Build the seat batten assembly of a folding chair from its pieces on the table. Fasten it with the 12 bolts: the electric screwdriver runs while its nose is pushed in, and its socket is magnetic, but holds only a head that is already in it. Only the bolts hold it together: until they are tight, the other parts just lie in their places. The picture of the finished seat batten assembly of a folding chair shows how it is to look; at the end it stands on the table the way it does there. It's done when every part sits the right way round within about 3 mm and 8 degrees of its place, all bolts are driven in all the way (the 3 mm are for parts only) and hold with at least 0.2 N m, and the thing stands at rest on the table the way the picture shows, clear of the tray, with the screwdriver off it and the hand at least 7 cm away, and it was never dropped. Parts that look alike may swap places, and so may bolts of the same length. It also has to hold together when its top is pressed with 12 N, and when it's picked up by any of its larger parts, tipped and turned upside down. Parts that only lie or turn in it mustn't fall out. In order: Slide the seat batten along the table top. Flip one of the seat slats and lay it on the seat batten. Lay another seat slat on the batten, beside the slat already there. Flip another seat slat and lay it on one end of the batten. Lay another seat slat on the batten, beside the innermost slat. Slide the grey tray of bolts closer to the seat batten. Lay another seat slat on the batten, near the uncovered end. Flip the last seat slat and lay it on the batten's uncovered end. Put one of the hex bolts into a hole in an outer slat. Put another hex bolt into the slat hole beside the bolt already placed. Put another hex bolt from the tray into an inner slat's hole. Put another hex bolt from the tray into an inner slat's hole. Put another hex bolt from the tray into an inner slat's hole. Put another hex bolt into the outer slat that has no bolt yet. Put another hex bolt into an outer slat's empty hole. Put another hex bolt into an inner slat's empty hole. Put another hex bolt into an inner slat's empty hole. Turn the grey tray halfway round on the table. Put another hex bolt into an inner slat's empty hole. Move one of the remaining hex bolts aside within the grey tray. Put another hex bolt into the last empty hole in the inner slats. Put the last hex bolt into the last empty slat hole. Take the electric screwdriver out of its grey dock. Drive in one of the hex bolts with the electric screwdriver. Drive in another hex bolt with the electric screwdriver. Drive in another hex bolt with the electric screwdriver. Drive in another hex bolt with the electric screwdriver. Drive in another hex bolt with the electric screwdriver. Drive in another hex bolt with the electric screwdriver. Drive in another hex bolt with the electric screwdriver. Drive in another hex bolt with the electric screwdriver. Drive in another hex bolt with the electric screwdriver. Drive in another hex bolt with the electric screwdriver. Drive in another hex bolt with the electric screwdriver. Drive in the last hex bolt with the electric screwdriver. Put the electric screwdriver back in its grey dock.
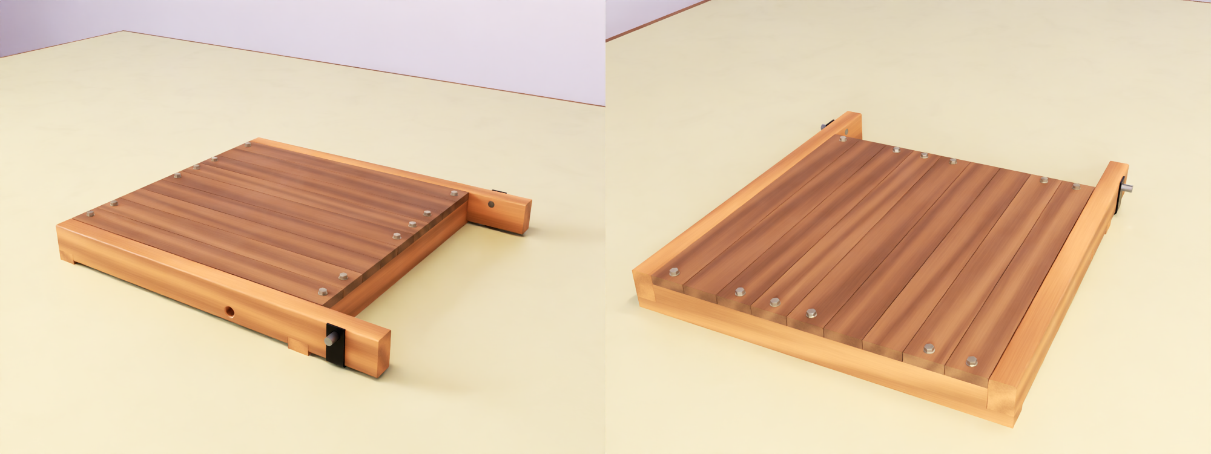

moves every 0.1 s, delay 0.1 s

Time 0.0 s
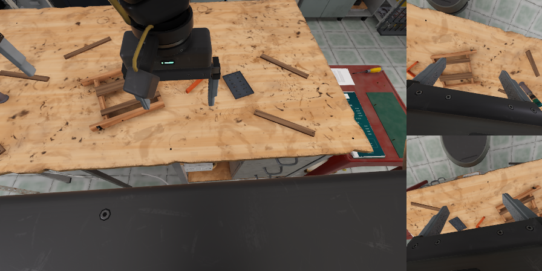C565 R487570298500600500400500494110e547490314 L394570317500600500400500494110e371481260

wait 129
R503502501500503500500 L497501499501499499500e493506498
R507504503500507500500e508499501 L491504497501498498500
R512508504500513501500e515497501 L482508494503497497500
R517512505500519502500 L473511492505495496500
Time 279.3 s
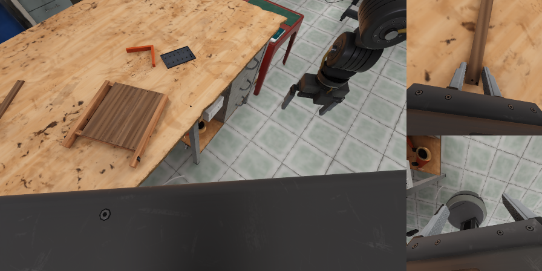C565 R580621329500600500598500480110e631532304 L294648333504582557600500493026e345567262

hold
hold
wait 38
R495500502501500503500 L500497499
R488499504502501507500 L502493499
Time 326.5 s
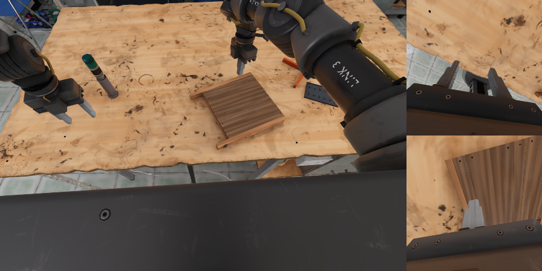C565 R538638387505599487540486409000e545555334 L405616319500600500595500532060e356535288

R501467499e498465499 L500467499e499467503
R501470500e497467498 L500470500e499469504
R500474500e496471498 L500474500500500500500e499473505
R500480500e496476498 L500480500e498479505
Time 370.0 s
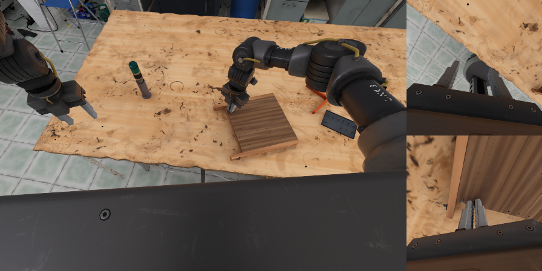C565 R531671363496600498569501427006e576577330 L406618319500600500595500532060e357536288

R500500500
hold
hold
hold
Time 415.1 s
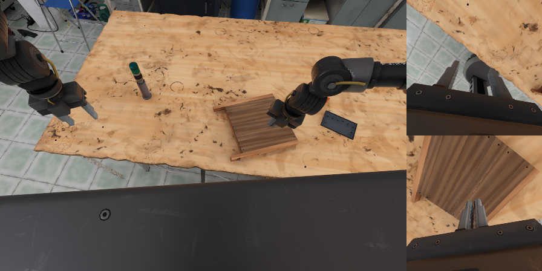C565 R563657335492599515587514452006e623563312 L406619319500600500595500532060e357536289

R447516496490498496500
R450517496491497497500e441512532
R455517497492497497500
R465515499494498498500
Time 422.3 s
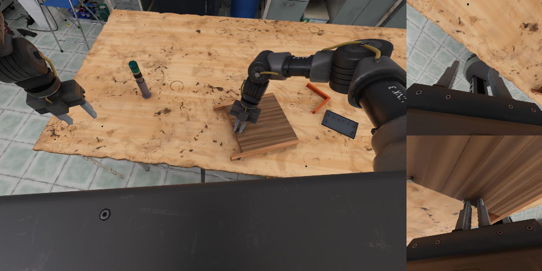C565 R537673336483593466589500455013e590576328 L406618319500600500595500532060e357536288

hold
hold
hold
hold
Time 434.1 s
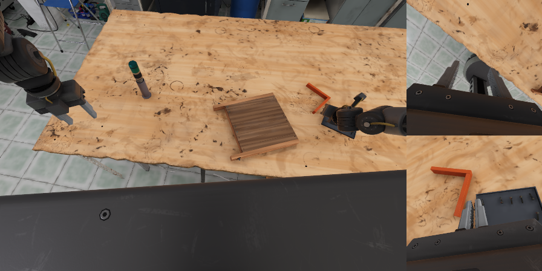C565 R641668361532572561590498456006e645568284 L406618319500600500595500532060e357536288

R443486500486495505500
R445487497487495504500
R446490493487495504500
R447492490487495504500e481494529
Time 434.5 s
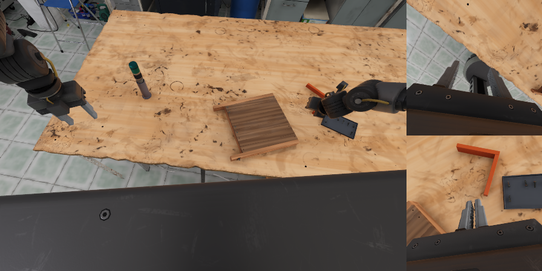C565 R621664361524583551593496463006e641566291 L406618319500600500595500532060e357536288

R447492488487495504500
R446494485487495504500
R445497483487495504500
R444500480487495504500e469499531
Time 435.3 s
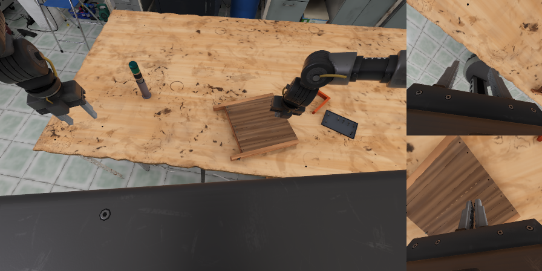C565 R574660346508598520598497478006e618565316 L406618319500600500595500532060e357536288

R449507472489496503500
R449507472490496503500e463509520
R451507472490496503500
R456507474491496503500
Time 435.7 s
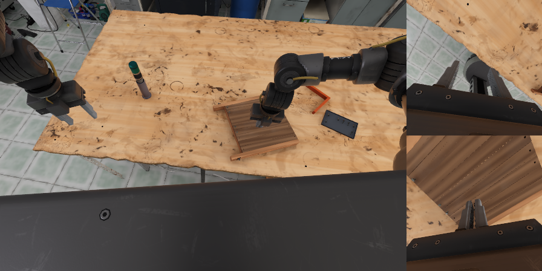C565 R553663335503600506599498484006e603569324 L406618319500600500595500532060e356536288

R465508478493497503500
R476509484495498502500
R486509491497499501500
R493507496
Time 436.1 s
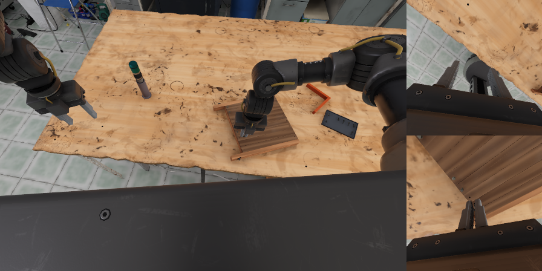C565 R540666327500600497599500488006e595573327 L406618319500600500595500532060e357536288

R497503499
hold
hold
hold
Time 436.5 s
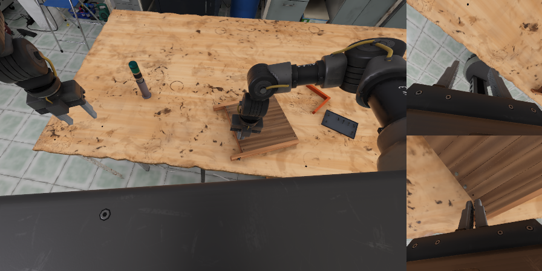C565 R538668326499600496599500488006e594574327 L406618319500600500595500532060e357536288

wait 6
R500501500
R501501502500500501500
R501502504
R501503505500499501500
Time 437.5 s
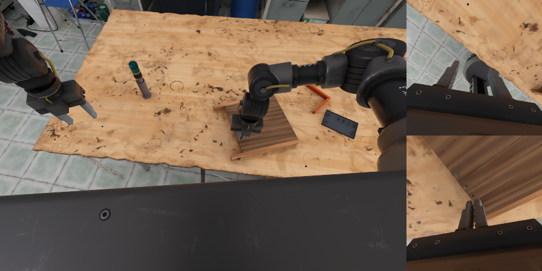C565 R539668327498600496599501488006e595574326 L406618319500600500595500532060e357536288

R500503504500499501500
R501502504
R501502504500500501500
R500503503
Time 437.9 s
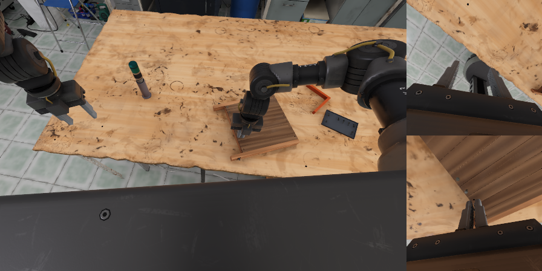C565 R539669329497600496599502489006e595575326 L406618319500600500595500532060e357536288

R500504502
R499505501
R499505501
R499504501
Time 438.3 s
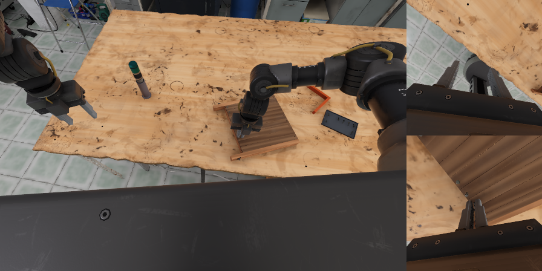C565 R538671329497600496599503489006e595576326 L406618319500600500595500532060e356536288

R500503501
R500502500
hold
R500500500
hold
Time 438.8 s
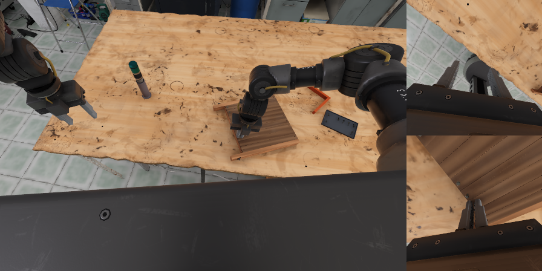C565 R538672330497600496599503489006e595576326 L406618319500600500595500532060e357536288

hold
hold
hold
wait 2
R500500499
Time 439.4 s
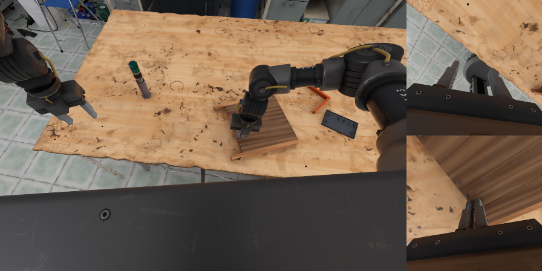C565 R538672330497600496599503489006e595576326 L406618319500600500595500532060e357536288

R501501499
R501501498
R500501498
R500501498
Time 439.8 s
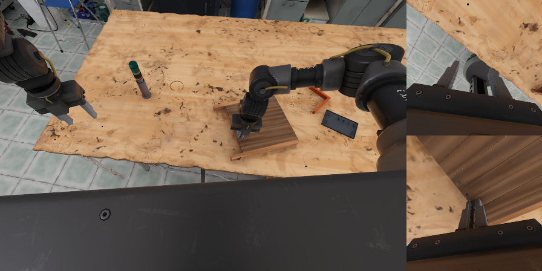C565 R538672329497600496599503489006e595577326 L406618319500600500595500532060e357536288

R500501498
R500501497
hold
R500502496498500500500
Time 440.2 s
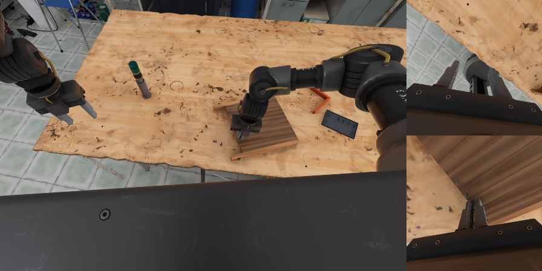C565 R538672329497600497599503489006e595577325 L406618319500600500595500532060e357536288

R500502496495500501500
R500502496490499501500
R500502497484499502500
R500502498481500502500
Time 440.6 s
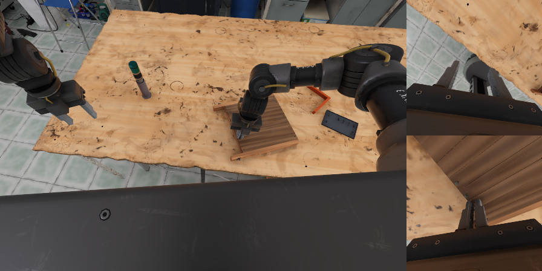C565 R538672329496599488599503489006e595577325 L406618319500600500595500532060e357536288

R500502499480500502500
R500501500483500502500e481498506
hold
hold
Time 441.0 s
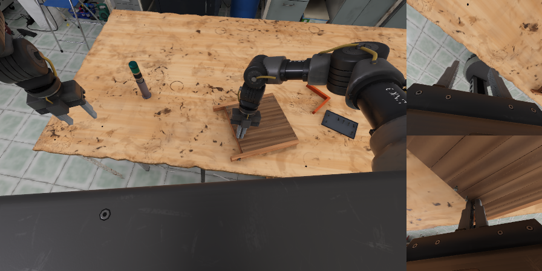C565 R538673329493593463599503488006e588577328 L406618319500600500595500532060e357536288

R500500499500500500500
hold
hold
hold
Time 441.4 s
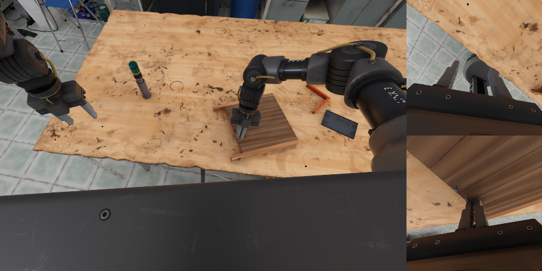C565 R538673329493593463599503488006e588577328 L406618319500600500595500532060e357536288

hold
R500501500
R500502500
R500500500
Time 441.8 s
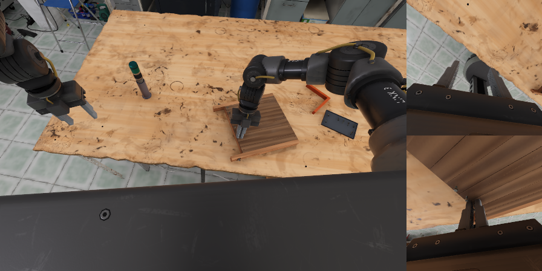C565 R538673329493593463599503488006e588577328 L406618319500600500595500532060e357536289

hold
hold
hold
hold
hold
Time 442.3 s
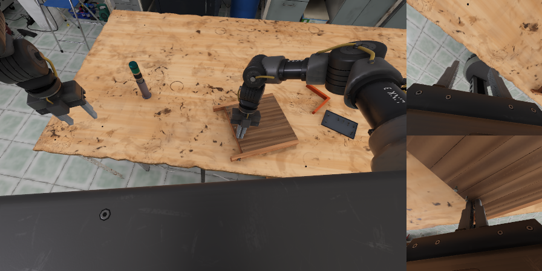C565 R538673329493593463599503488006e588577328 L406618319500600500595500532060e357536288

R500500500500500500514
R500500500500500500507
hold
hold
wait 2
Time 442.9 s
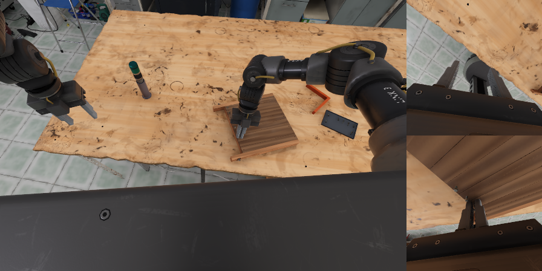C565 R538673329493593463599503488006e588577328 L406618319500600500595500532060e357536288

hold
hold
hold
hold
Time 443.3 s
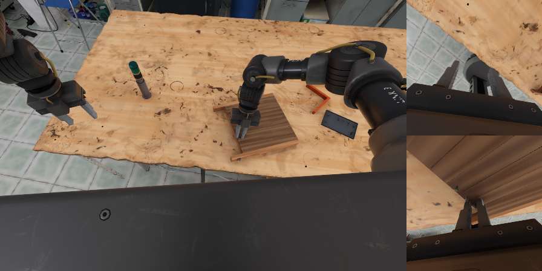C565 R538673329493593463599503489013e588577328 L406618319500600500595500532060e357536288

hold
hold
hold
hold
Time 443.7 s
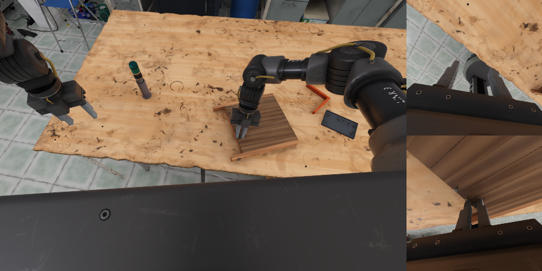C565 R538673329493593463599503488013e588577328 L406618319500600500595500532060e357536288

hold
hold
hold
hold
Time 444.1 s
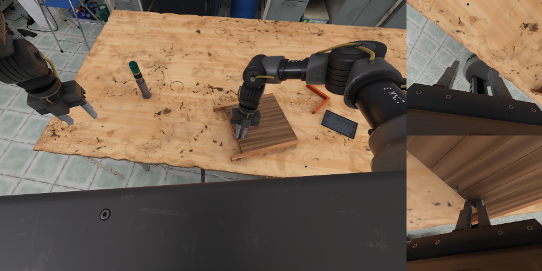C565 R538673329493593463599503488013e588577328 L406618319500600500595500532060e357536288

hold
hold
hold
hold
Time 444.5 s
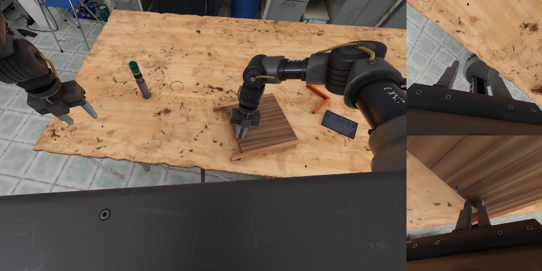C565 R538673329493593463599503488013e588577328 L406618319500600500595500532060e357536288

hold
hold
hold
hold
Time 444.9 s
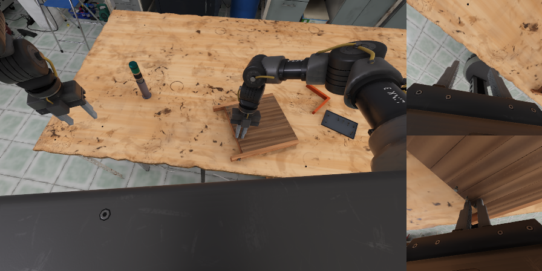C565 R538673329493593463599503488013e588577328 L406618319500600500595500532060e357536288

hold
hold
hold
R500498500
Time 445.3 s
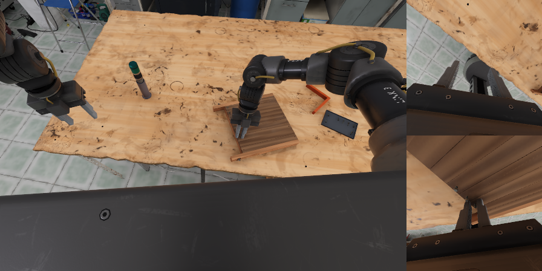C565 R538673329493593463599503488013e588577328 L406618319500600500595500532060e357536288

R501496500
R506492501501500500500
R513488503504501499500
R523485505507502498500
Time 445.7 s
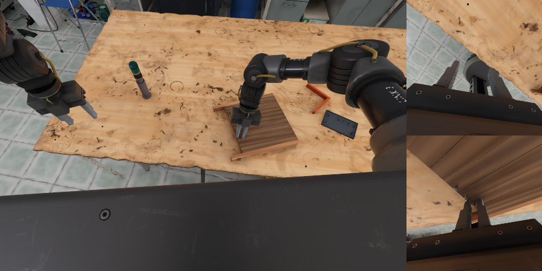C565 R540671330493593464599503488013e591574327 L406618319500600500595500532060e357536288

R535486506510503497500
R545488509513503496500
R551492511514503495500
R554494512515504495500
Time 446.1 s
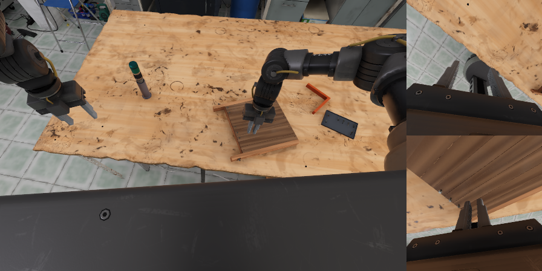C565 R555666333497598480599500485013e607568322 L406618319500600500595500532060e357536288

R554494512516504495500
R554494512517504495500
R554496513517504495500e539489471
R555498512516504495500
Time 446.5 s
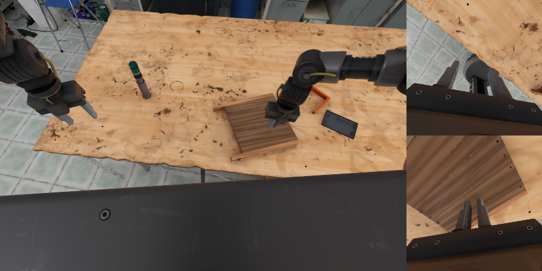C565 R575664337502600499598498479013e621565314 L406618319500600500595500532060e357536288

R554499511516504495500
R555501509516504495500
R558502510517504495500
R558504511517504495500
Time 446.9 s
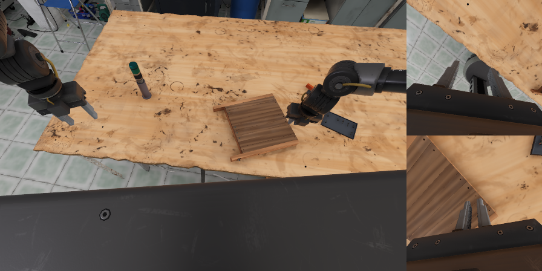C565 R598664342510597522596496473013e636564299 L406619319500600500595500532060e357536288

R558504512517504495500
R555504512516504495500
R553505512516504495505
R553508512517504495500e511503475
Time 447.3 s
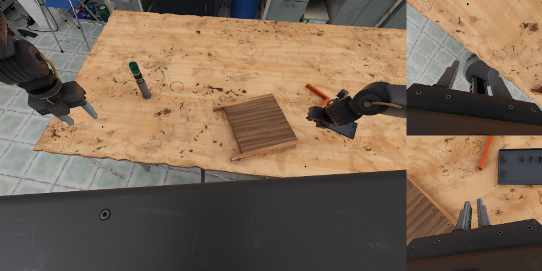C565 R624666347520587545594496466013e648565280 L406619319500600500595500532060e356536289

R555510511517504495504
R554511510517504495500
R553513507516503495506
R544514507514502496500
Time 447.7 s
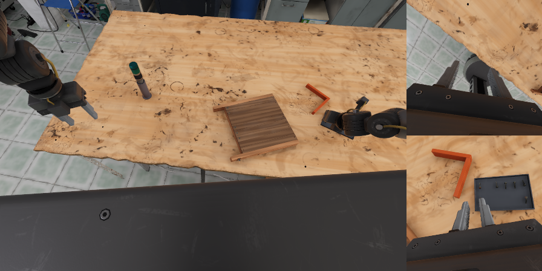C565 R647670351530573562591498459026e649569274 L406619319500600500595500532060e356536289

R534514507511502497500
R522512506508501498500
R511509503
R503506501502500500500
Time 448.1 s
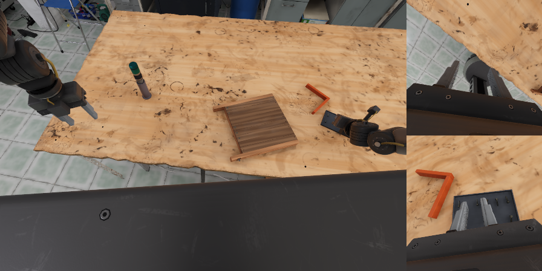C565 R660675353534563570590500456027e648574274 L406619319500600500595500532060e356536289

R500503500501500500504
hold
hold
R500500501500500500497
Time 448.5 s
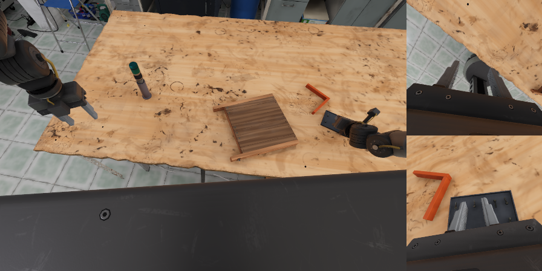C565 R661676353534562571590500456031e647576275 L406619319500600500595500532060e357536289

hold
hold
hold
hold
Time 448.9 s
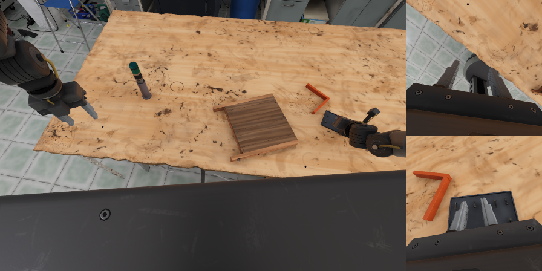C565 R661676354534562571590500456028e647576275 L406619319500600500595500532060e357536289

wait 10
R500500500500500500484
R500501502
R500502504
R500503505
R501504504
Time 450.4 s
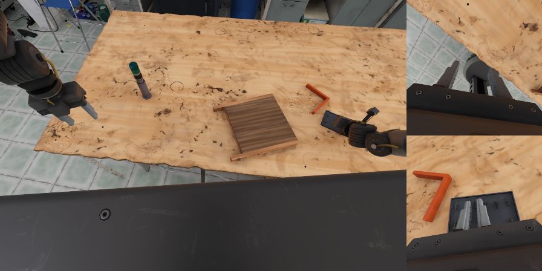C565 R661677355534562571590500457012e646577276 L406619319500600500595500532060e357536289

R500504503
R500503502e498501506
R500503501
R500504500
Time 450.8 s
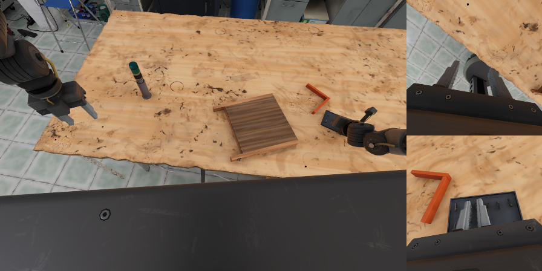C565 R661678356534562571590500457012e645577278 L406618319500600500595500532060e356536289

R499505500
R499505500
R499505499
R500505499
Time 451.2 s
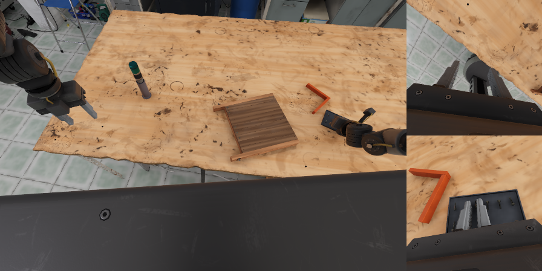C565 R661680356534562571590500456012e644579279 L406618319500600500595500532060e356536288

R500500500
hold
hold
hold
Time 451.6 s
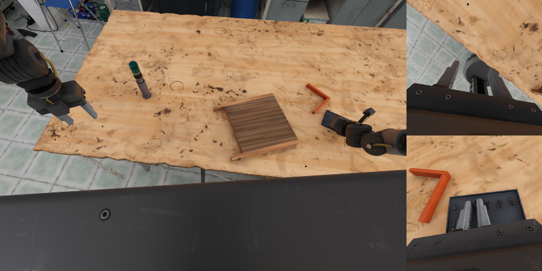C565 R661680356534562571590500456012e644579279 L406618319500600500595500532060e356536288

hold
hold
R500500499500500500488
hold
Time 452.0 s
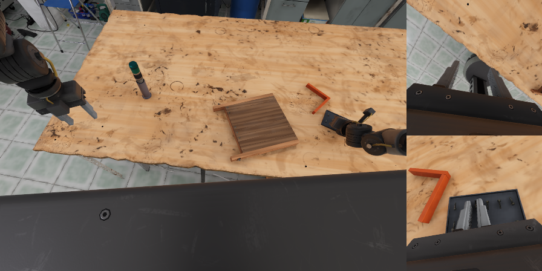C565 R661680356534562571590500456012e644579279 L406618319500600500595500532060e357536288

hold
hold
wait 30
R500498500
R499494500
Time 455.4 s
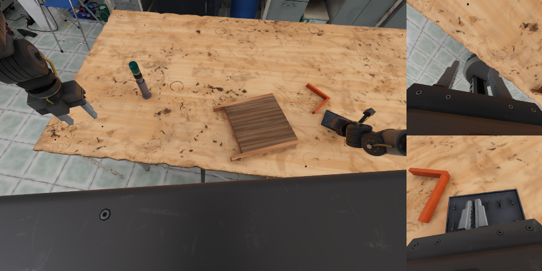C565 R661680356534562571590500456006e644579279 L406618319500600500595500532060e357536288

R495488499499500500500
R489483496497499501500
R480478492495499502500
R471476489493498502500
